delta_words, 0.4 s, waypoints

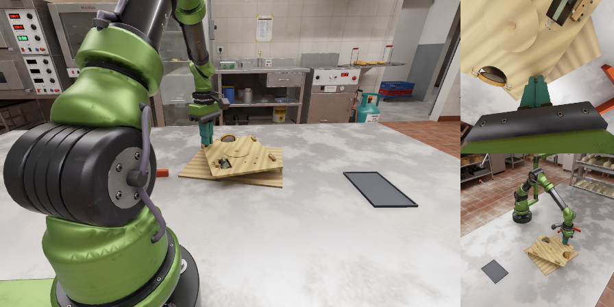R -79 255 645, 0 100 0, -58 0 -82, 5. Camera 314, -1 43 90, 100 1 0

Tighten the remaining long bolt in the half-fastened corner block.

R left 3 down 1 near 4 cw 36 open 2
